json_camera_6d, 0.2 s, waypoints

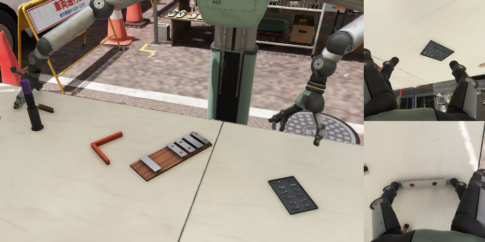R -732 -106 1572, -51 68 52, 10 -55 83, 111, tips 0 -65 145, 23 100 132, 0 63 146, -23 100 131. L 393 42 1140, -26 94 22, 66 34 -67, 111, tips 0 66 145, 23 -103 129, 0 -63 147, -23 -102 129. Base. Camera 808, 1 -83 -56
{"right": {"position": [-0.732, -0.106, 1.572], "rotation": [-0.852, -0.478, -0.213, 0.105, -0.555, 0.825], "gripper": 0.111, "thumb": [0.000, -0.065, 0.145], "index": [0.023, 0.100, 0.132], "middle": [0.000, 0.063, 0.146], "ring": [-0.023, 0.100, 0.131]}, "left": {"position": [0.393, 0.042, 1.140], "rotation": [0.703, 0.027, 0.710, 0.661, 0.341, -0.668], "gripper": 0.111, "thumb": [0.000, 0.066, 0.145], "index": [0.023, -0.103, 0.129], "middle": [0.000, -0.063, 0.147], "ring": [-0.023, -0.102, 0.129]}, "base": [0.000, 0.000, 0.000]}

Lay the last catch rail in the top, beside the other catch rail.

{"right": {"position": [-0.733, -0.105, 1.573], "rotation": [-0.852, -0.477, -0.214, 0.106, -0.558, 0.823], "gripper": 0.111, "thumb": [0.000, -0.066, 0.145], "index": [0.023, 0.104, 0.128], "middle": [0.000, 0.063, 0.147], "ring": [-0.023, 0.103, 0.129]}, "left": {"position": [0.393, 0.042, 1.140], "rotation": [0.703, 0.028, 0.711, 0.661, 0.342, -0.667], "gripper": 0.112, "thumb": [0.000, 0.066, 0.145], "index": [0.023, -0.104, 0.128], "middle": [0.000, -0.064, 0.147], "ring": [-0.023, -0.102, 0.129]}, "base": [0.000, 0.000, 0.000]}
